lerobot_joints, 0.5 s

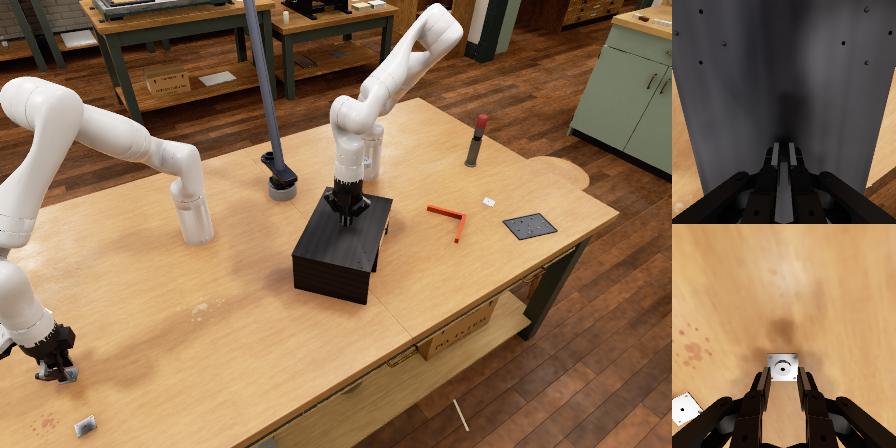R joints -50 46 8 92 -8 42 132, 361 -746 37, 0 0 -100, -94 33 0, 30. L joints 10 42 -58 95 39 66 151, 387 7 166, 0 0 -100, 76 65 0, 7. Camera 1112 -519 932, -62 42 -66, 54 84 2
{"right_j1.pos": -49.6, "right_j2.pos": 45.8, "right_j3.pos": 7.8, "right_j4.pos": 92.3, "right_j5.pos": -8.0, "right_j6.pos": 42.5, "right_j7.pos": 131.8, "right_grip.pos": 35, "left_j1.pos": 10.0, "left_j2.pos": 42.3, "left_j3.pos": -58.3, "left_j4.pos": 94.7, "left_j5.pos": 38.9, "left_j6.pos": 65.6, "left_j7.pos": 150.8, "left_grip.pos": 9}

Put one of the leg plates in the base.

{"right_j1.pos": -49.9, "right_j2.pos": 47.0, "right_j3.pos": 7.4, "right_j4.pos": 92.2, "right_j5.pos": -8.1, "right_j6.pos": 41.3, "right_j7.pos": 132.1, "right_grip.pos": 35, "left_j1.pos": 10.1, "left_j2.pos": 42.3, "left_j3.pos": -58.2, "left_j4.pos": 94.9, "left_j5.pos": 39.0, "left_j6.pos": 65.4, "left_j7.pos": 150.7, "left_grip.pos": 0}
